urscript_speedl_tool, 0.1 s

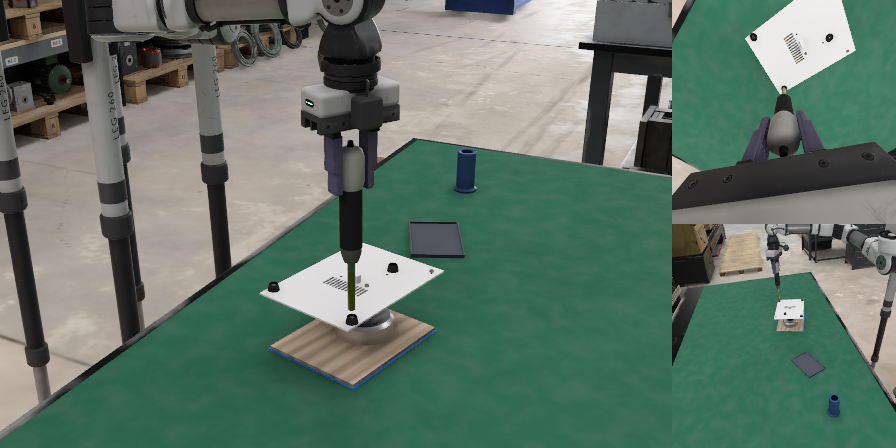R 15 373 981, 0 100 0, 85 0 53, 35. Base. Camera 670, 0 40 92, 100 1 0

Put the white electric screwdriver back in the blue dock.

speedl(in_tool([0.000, -0.001, -0.035, 0.00, 0.00, 0.00]), a=5)
rq_move(198)
set_base([0.000, 0.000, 0.00])
